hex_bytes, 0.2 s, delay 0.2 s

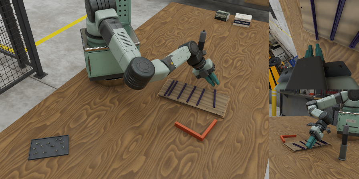R 402 763 961, 67 73 -16, -71 69 17, 13. Camera 809, 1 65 76, 100 -1 0

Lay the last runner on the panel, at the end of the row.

8727BA7C265580180178C
